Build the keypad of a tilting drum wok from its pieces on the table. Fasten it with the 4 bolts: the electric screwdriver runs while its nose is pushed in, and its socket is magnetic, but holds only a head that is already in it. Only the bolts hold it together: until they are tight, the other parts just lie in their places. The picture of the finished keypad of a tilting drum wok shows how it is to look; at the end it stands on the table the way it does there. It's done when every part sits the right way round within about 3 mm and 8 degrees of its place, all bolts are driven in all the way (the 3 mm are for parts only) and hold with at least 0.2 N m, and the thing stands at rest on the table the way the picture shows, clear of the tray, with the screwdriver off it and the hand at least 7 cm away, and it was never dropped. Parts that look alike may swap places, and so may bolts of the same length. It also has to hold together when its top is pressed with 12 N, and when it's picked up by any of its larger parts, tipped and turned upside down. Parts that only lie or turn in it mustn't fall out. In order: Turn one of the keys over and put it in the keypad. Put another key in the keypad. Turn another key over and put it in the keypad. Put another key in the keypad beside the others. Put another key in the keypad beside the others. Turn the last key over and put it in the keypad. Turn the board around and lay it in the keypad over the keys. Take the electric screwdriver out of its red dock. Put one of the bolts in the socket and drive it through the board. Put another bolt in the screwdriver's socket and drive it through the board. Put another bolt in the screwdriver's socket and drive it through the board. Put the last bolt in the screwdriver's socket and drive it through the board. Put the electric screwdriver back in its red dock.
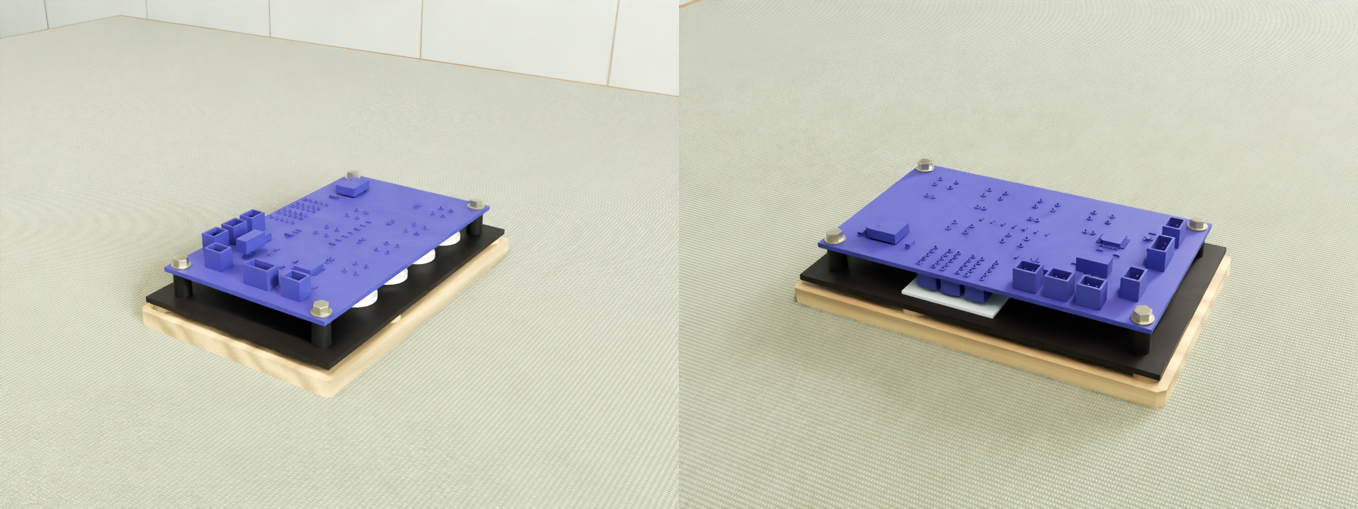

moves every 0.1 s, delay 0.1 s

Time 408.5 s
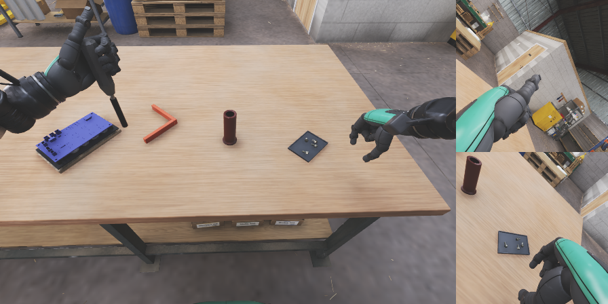C550 R582595334500600500480500598023t515520625i515573625m506543574r490541566l479539559e630533238 L450546354599489512513512402000t567405580i522455580m505459577r489460575l471452577e390574244 E499542

Ll500501498
hold
Lr500500496
Lm500500495
hold
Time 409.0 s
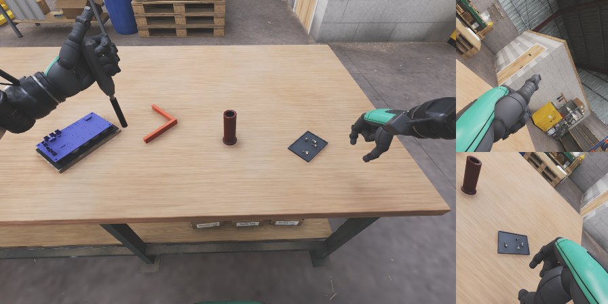C550 R582595334500600500480500598023t515520625i515573625m506543574r490541566l479539559e630533238 L450546354599489512513512402000t567405580i521456580m505459577r489460575l471453576e390574244 E499542

Lr500500496
hold
hold
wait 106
Rt500499500i500502500
Rt500492501i499510501
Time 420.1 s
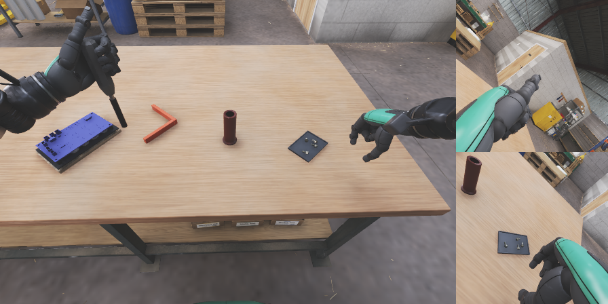C550 R582595334500600500480500598023t515520625i515573625m506543574r490541566l479539559e630533238 L450546354599489512513512402000t567405580i521456580m505460577r489461575l471453576e390574244 E499542

Rt500481501i499520501
Rt500473499i500527499
Rt500475498i501520498
Ri501512497
hold
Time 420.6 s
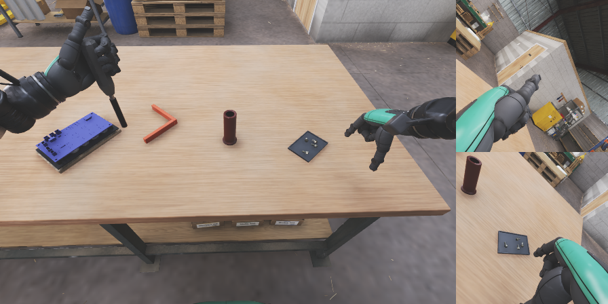C550 R582595334500600500480500598066t515492624i515603625m506543574r490541566l479539559e630533238 L450546354599489512513512402000t567405580i521456580m505460577r489461575l471453576e390574244 E499542

hold
hold
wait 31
B500503502
B501511506
B503523513
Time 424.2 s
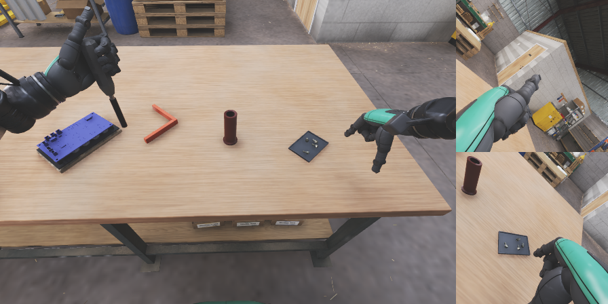C550 R581595335500600500480500598069t515488623i515601625m506543574r490541566l479539559e629533238 L450545353599489512513512402000t567405580i521456580m505460577r489461575l471453576e389574244 E499542

B504535520
B505545526
B506554530
B506560534
B506563536
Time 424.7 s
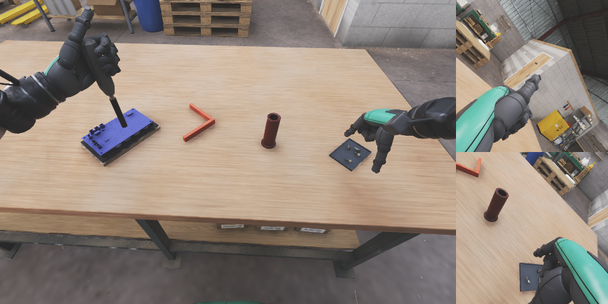C551 R577596335500600500478500598069t515488623i515601625m506543574r490541566l479539559e630533238 L445546351598489514515512402000t567405580i521456580m505460577r489461575l471453576e390575241 E499542

B506564537
B507564536
B506560534
B505553530
B505544525
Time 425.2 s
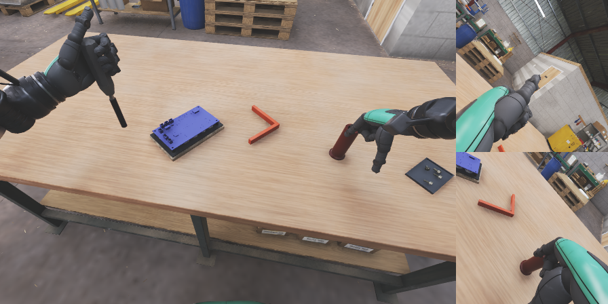C550 R575594335500600499478501598069t515488623i515601625m506543574r490541566l479539559e629532238 L443545352598488514515512402000t567405580i521456580m505460577r489461575l471453576e388573241 E499542

B504533519
B503521512
Lr500500496 B501510506
hold
hold
